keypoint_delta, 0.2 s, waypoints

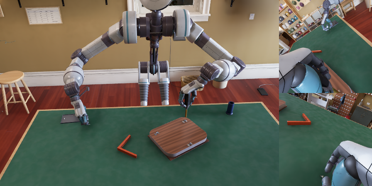R -385 1015 1247, 23 97 7, 17 3 -99, 3, tips 24 41 133, 27 75 135, 9 54 93. L 281 858 1223, 0 100 -4, 98 1 21, 21, tips 25 -38 153, 34 -78 154, 8 -81 155. Base. Camera 1795, -1 53 85, 100 3 0

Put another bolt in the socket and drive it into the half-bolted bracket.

R507509500503500500500500491t500499500i500500500m500500499 L500499500485499497515500504t499475491i497512496m500515494 B500500500
